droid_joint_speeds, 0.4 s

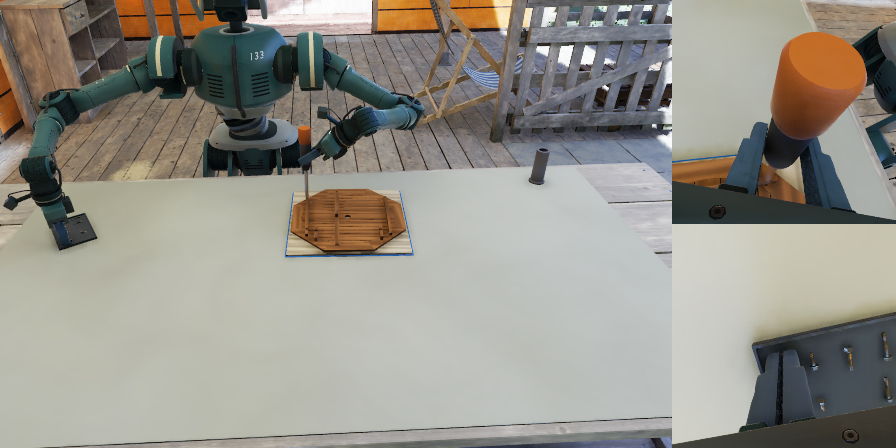R joints 56 66 -64 82 -102 83 -108, 465 -454 16, 0 1 -100, -85 -52 0, 2. L joints 24 61 -21 117 -60 88 -68, 321 189 159, -27 -76 -59, -94 34 -1, 29. Torso joints 322. Base. Camera 1610 221 793, -83 3 -55, 5 100 -1

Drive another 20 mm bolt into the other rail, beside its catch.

[0.00, 0.00, 0.00, 0.00, 0.00, 0.00, 0.00, 1.00, 0.03, -0.03, -0.02, -0.02, -0.02, 0.01, 0.01, 1.00, 0.000, 0.000, 0.000, 0.000]
